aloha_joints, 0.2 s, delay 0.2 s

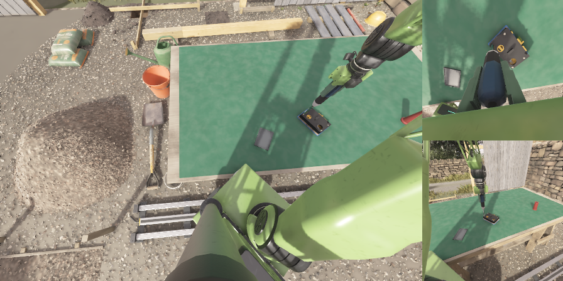R joints -17 24 124 1 31 144, 643 179 199, 1 1 -100, 79 -62 0, 32. Torso joints 578. Base. Camera -21 235 713, 25 26 -93, 72 -69 0
[-0.297, 0.424, 2.167, 0.015, 0.538, 2.521, 0.31, 0.578, 0.000, 0.000, 0.000]

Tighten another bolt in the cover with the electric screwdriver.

[-0.297, 0.436, 2.172, 0.014, 0.522, 2.522, 0.00, 0.578, 0.000, 0.000, 0.000]
